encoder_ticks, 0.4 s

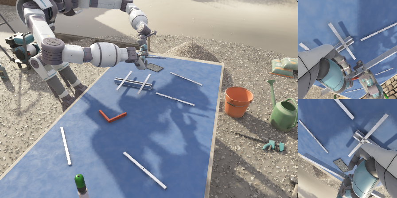R joints 100 44 -95 91 129 -43 109, 760 -3 239, -1 100 0, 7 0 -100, 14, tips 24 34 134, 26 82 135, 9 54 93. L joints 98 50 -94 102 120 -36 119, 710 13 235, 6 -100 0, -9 0 100, 10, tips 22 -42 153, 34 -72 155, 9 -72 155. Torso joints 487. Base. Camera 1240 -1421 968, -24 77 -59, 95 31 2
3190,2551,970,3080,3520,1562,3291,14,24,34,134,26,82,135,9,54,93,3159,2621,984,3209,3411,1642,3399,10,22,-42,153,34,-72,155,9,-72,155,487,0,0,2048

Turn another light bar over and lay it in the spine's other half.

3187,2597,981,3075,3545,1519,3236,14,24,34,134,26,81,135,9,55,93,3156,2645,996,3202,3416,1600,3292,0,24,-57,149,33,-64,153,8,-64,152,486,0,0,2048
